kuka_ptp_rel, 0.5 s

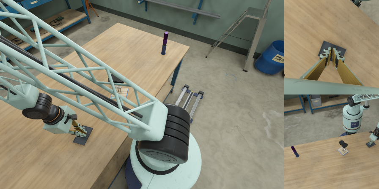R joints -17 48 137 -27 5 13, 477 120 28, -15 -9 -98, -52 86 0, 6. Torso joints 166. Base. Camera 19 149 825, 31 -49 -81, -84 -54 0

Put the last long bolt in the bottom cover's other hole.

PTP_REL {A1 0.81, A2 -2.31, A3 -1.64, A4 14.64, A5 6.64, A6 -11.00}
GRIP(5.0)
